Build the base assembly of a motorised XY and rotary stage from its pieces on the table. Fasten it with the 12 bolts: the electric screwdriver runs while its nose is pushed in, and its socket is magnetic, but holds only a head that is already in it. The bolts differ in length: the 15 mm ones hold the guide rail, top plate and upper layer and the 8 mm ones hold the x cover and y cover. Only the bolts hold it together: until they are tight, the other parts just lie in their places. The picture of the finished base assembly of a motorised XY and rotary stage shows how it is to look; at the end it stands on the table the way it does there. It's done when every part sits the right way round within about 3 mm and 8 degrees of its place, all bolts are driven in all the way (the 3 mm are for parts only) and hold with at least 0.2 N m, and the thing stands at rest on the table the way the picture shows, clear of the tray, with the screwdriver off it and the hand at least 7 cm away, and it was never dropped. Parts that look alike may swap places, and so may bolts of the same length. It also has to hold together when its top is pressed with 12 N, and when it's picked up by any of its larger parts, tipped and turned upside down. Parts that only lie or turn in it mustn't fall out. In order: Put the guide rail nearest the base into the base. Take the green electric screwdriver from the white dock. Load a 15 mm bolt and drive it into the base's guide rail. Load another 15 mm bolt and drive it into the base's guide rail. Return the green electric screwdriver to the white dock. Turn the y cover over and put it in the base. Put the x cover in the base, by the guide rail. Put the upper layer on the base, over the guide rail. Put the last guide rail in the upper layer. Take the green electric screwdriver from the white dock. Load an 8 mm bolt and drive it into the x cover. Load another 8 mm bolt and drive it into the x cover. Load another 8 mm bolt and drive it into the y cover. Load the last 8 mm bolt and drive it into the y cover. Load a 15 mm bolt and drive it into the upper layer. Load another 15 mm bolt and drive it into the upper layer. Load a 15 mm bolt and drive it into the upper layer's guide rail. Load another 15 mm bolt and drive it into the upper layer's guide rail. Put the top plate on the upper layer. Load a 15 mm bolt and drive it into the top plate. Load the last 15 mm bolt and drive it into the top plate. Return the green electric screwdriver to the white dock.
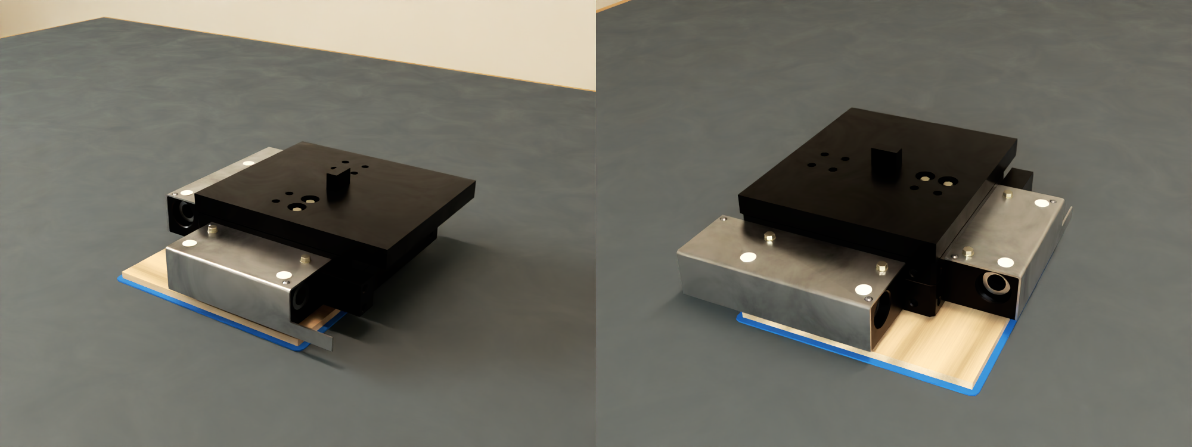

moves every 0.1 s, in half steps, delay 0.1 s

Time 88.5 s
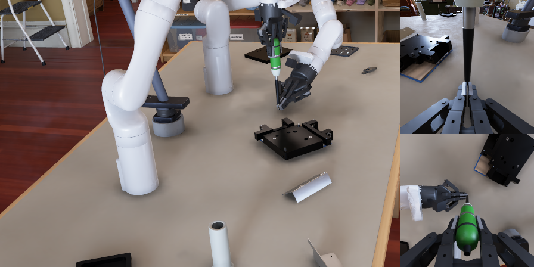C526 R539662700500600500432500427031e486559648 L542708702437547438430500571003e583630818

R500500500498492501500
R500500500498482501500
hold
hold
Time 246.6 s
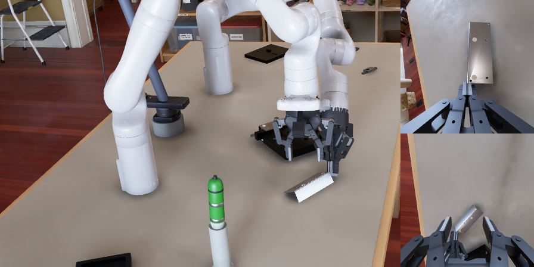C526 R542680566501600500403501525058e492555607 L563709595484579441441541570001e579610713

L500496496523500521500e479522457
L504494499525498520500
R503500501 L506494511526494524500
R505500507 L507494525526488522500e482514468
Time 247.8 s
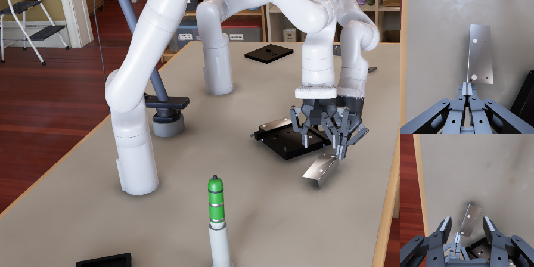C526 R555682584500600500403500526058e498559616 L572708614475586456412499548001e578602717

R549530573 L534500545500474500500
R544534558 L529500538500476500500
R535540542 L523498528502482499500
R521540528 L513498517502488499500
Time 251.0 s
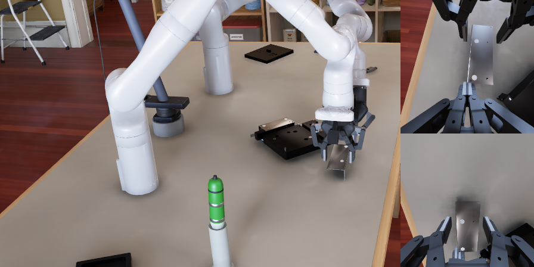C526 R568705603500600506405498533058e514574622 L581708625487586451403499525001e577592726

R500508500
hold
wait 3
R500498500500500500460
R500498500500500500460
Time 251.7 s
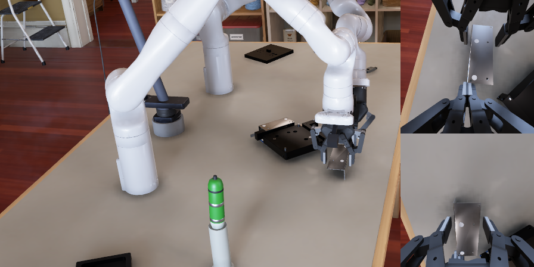C526 R568707603500600507406497533058e515575622 L581708625487586451403499525001e577592726

R500500500500500500460
R500500500500500500460
R500502500500500500490
R500502500500500500490
R500502500500500500490
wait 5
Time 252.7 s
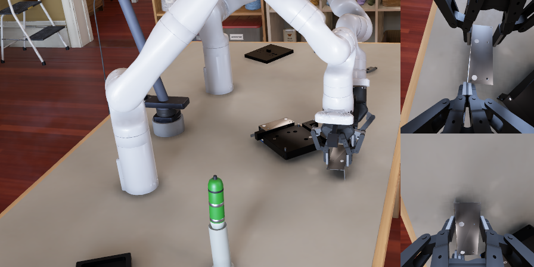C526 R568707603500600506406498533045e515575622 L581708625487586451403499525001e577592726

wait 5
L500500500500500500514
L500500500500500500505
hold
hold
L500500500
hold
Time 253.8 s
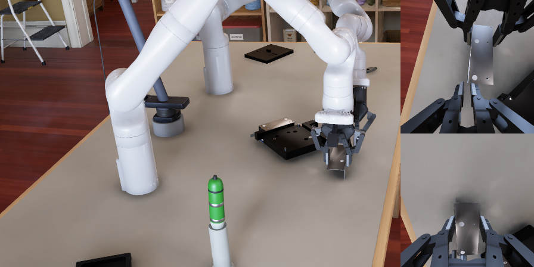C526 R568707603500600506406498533045e515575622 L581708625487586451403499525011e577592726

hold
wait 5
L500498500
L501492504
L504482509
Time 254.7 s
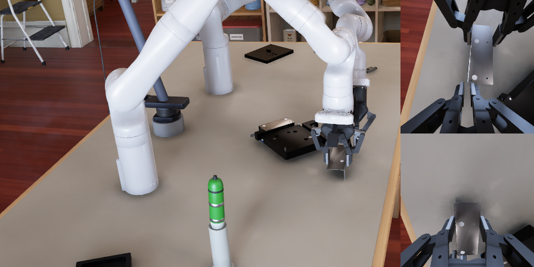C526 R568707603500600506406498533045e515575623 L581707625487586451403499525011e577592726

L508466521
R500500500 L506454528
L505458524
R500496500 L503472514
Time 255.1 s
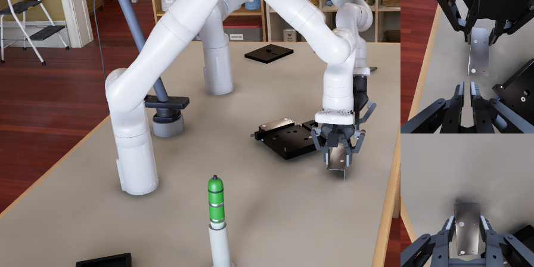C526 R568707603500600506406498533045e515575622 L583699630487586451403499524011e576586732

R500486500 L498488507
R502474499500500500500 L503492507501498502500
R503460503500498500500 L499486515503496503500
R501454513500494500500 L499474532508492503500
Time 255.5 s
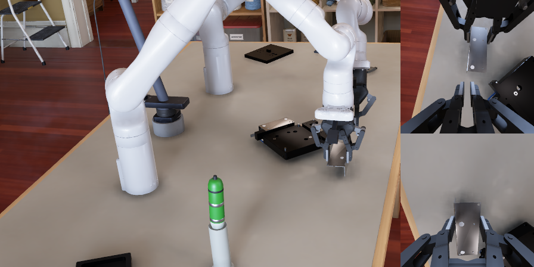C526 R568703603500600506406498533045e514573622 L583697632486586452403498524011e575585734

R502450527497484499500 L497462555512486504500
R502454544497474499500 L492460576517480504500
R500466566497464499500 L492462593517476506500
R498472580497456497500 L491468606520476507500
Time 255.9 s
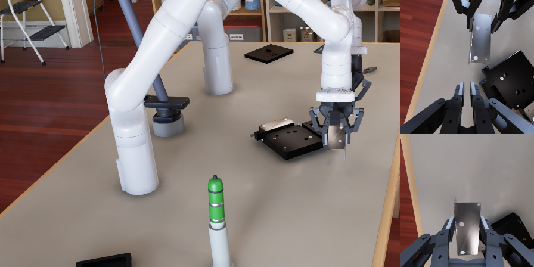C526 R568693612500600505401499516045e507568626 L581688647489591459401493510011e566572740

R499480592497450497500 L493474612520476507500
R500484594495448498500 L491476606519476506500
R499492592496448500500 L494478607520476503500
R499496588497452499500 L494476607520476503500
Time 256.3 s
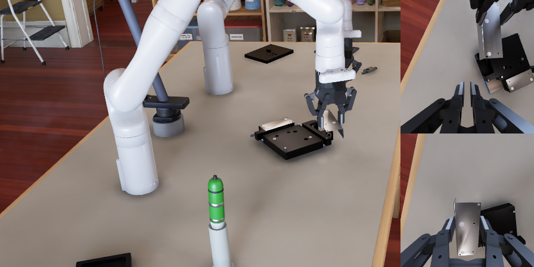C526 R568690631500600502402500479045e503566634 L580683669492595470401489491011e555560748

R500508568497464499500 L492476608519474504500
R501518549500474500500 L493478610519474504500
R501528525500486500500 L495476611520474501500
R500530511500494500500 L497474610519474499500
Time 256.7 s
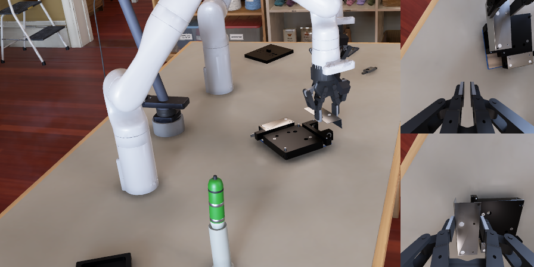C526 R568692642500600500408500461045e503568638 L579679689495598480404489473011e546553754

R499532503 L494474607517474500500
R500530500 L491476606517474500500
R501524497 L493484599517476500500
R499518498 L492496593516478498500
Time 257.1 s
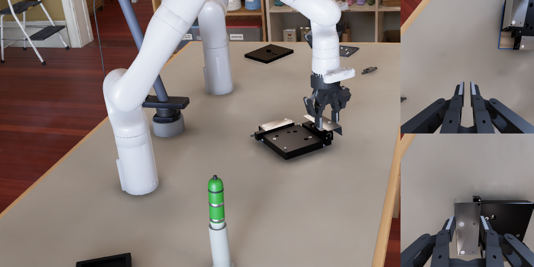C526 R568699642500600500409500459045e506571640 L577674714498600492412495453011e531546760

R498512501 L494508573515482499500
R500506500 L496510551510488498500
L499510526506494498500
L500504511
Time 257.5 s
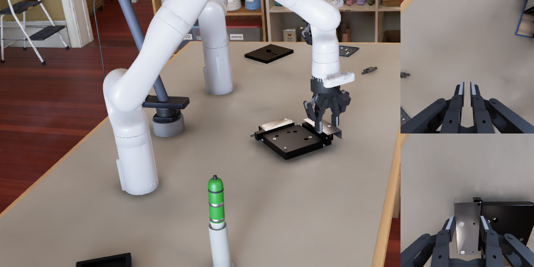C526 R568701642500600500409500459045e507572640 L576675726500600499417499444011e527544761

L501500502502498499500
hold
hold
hold
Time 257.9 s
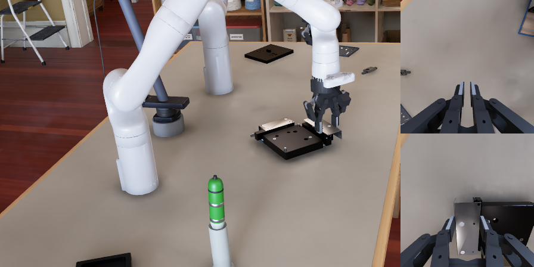C526 R568701642500600500409500459045e507572640 L576675726500600500417500444011e527544761

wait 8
R498500501500500500506
R496500500501498502500
R494500500500498504500
R496500500498500507500
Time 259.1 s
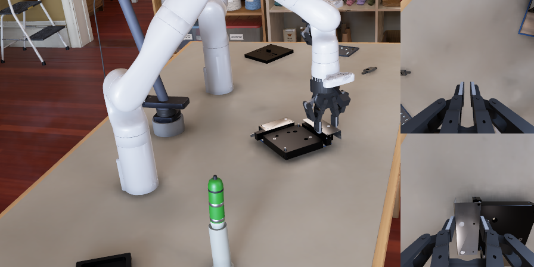C526 R567701642498600500409499459045e507572640 L576675726500600500417500444011e527544761

R498500501498500507500
R500500500
hold
hold
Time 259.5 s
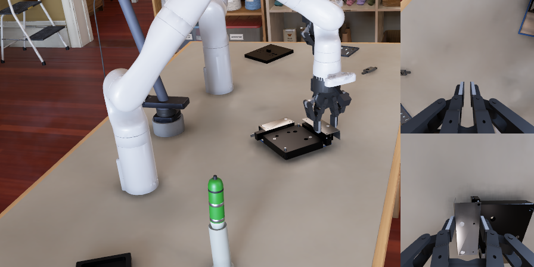C526 R567701642495600499409495459045e508573640 L576675726500600500417500444011e527544761

hold
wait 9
R500502500
R497504499
R495508498
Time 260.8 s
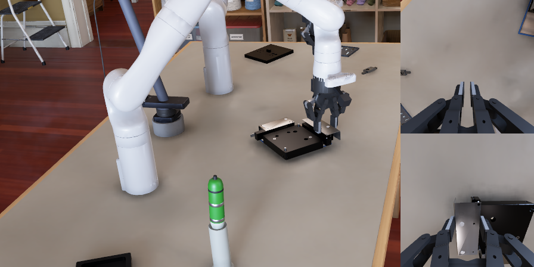C526 R567702642495600499409496459045e509573640 L576675726500600500417500444011e527544761

R495510498
R497512499
R497512499
R497510499
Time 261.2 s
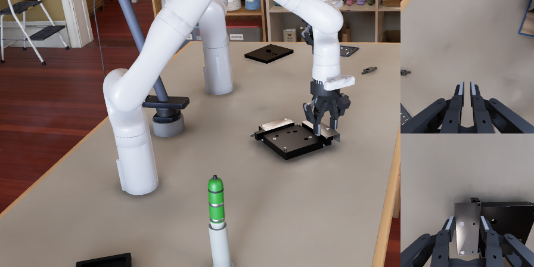C526 R567703642496600500409496459045e509574640 L576675726500600500417500444011e527544761

R497508499
R497510499
R497512499
hold
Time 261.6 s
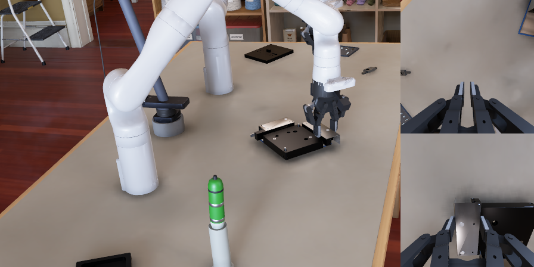C526 R567704642496600500409496459045e509574640 L576675726500600500417500444011e527544761

R496510500501500502505
R496510500
hold
hold
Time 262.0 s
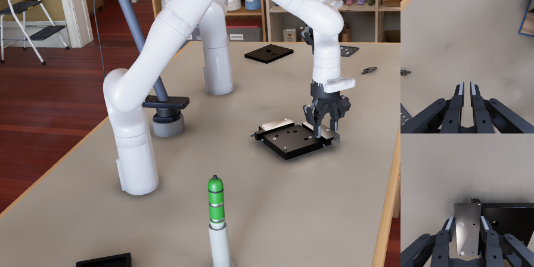C526 R567704642496600500409497459045e509574640 L576675726500600500417500444011e527544761

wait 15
R496510500499498503515
R496510500499498503509
hold
hold
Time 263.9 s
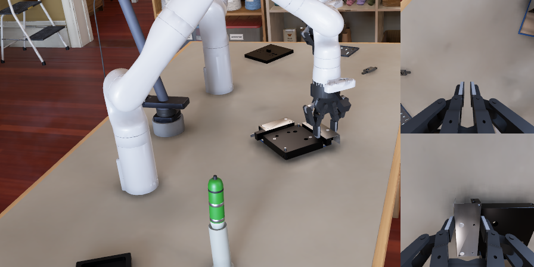C526 R566705642495600500409496459055e510574640 L576675726500600500417500444011e527544761

R503500501
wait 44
R500500500
R500498500
R500490500
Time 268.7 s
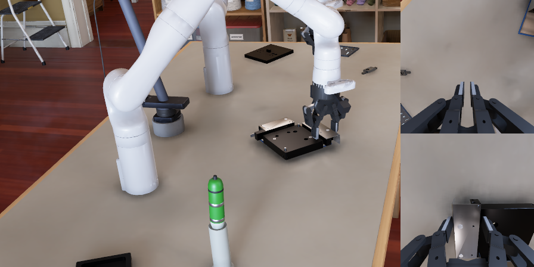C526 R566706642495600500409495458054e510575640 L576675726500600500417500444011e527544761

R501478502
R500462500
R497448499
R491434488500496500472
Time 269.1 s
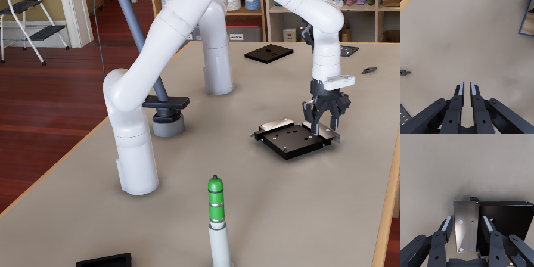C526 R566700642495600500409496458054e507572639 L576675726500600500417500444011e527544761

R481422479500492500500
R470414466500490500500
R464410460502486499500
R460410457502484499500
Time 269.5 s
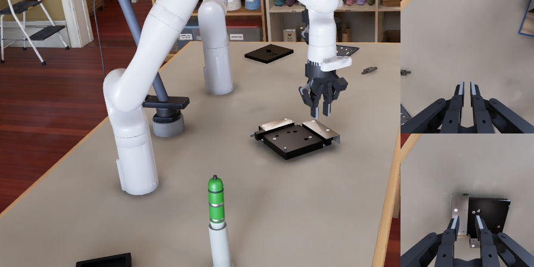C526 R561684637496600500412496453026e496561633 L576675726500600500417500444011e527544761

R457414454500484500500
R454426451501482502500
R450442442501484502500
R445462429501484502500
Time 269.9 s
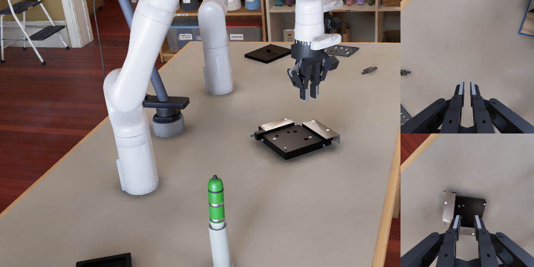C526 R554668629496600501417497444026e486553627 L576675726500600500417500444011e527544761

R439478418502484499500
R437490406502484499500
R437498408502484499500
R438500410500482500500
